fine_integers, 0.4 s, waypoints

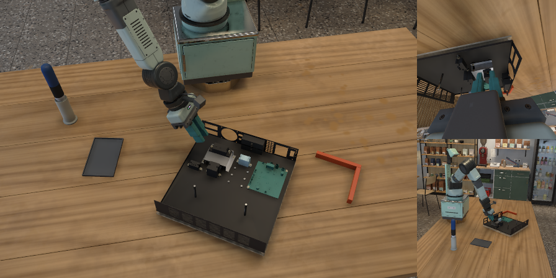R 362 -99 90, 25 41 -88, -85 53 1, 15. Camera 1050 -164 892, -64 8 -76, 15 99 -2
36236,-9887,9004,-12980,23499,3429,1541

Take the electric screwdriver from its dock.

30085,-21571,14615,-13469,24724,2576,5835
